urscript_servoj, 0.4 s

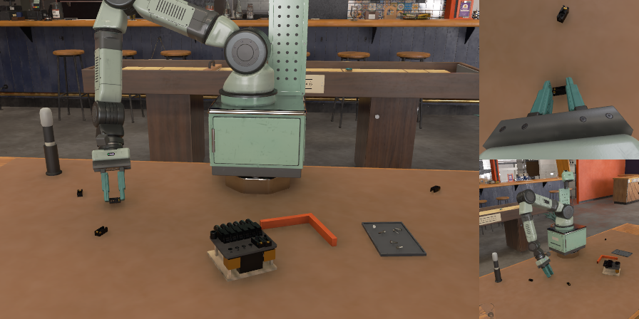R joints 93 61 19 119 59 15 19, 200 -361 25, 48 17 -86, 34 -94 0, 28. Camera 1282 79 502, -94 -10 -32, -10 99 0
servoj([1.6169, 1.0637, 0.3341, 2.0806, 1.0294, 0.2691, 0.3326])
rq_move(178)

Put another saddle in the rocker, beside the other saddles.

servoj([1.8561, 1.2840, 0.3546, 1.9003, 0.9017, 0.7124, 0.2195])
rq_move(205)
